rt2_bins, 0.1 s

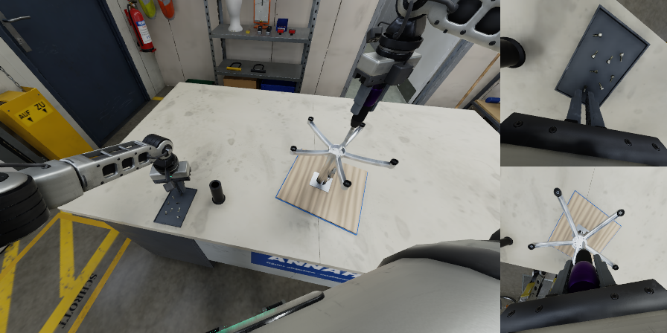R 413 -423 326, 0 -1 -100, 0 -100 1, 37. L 531 106 28, 0 0 -100, 19 98 0, 9. Base. Head -18 50. Camera 113 -24 580, 61 -20 -77, -31 -95 0

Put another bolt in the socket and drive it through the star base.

0 128 128 126 128 128 128 193 128 128 125 128 128 128 233 128 128 128 128 128
